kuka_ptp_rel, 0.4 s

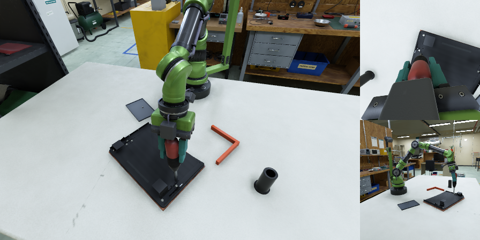R joints 27 34 -17 79 -6 64 -18, 426 -338 163, 19 -16 -97, -70 -71 -2, 41. Camera 678 -441 542, -65 33 -69, 47 88 -2

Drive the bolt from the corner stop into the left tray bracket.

PTP_REL {A1 -0.05, A2 -0.01, A3 0.05, A4 0.59, A5 0.24, A6 -0.70, A7 0.19}
GRIP(30.7)
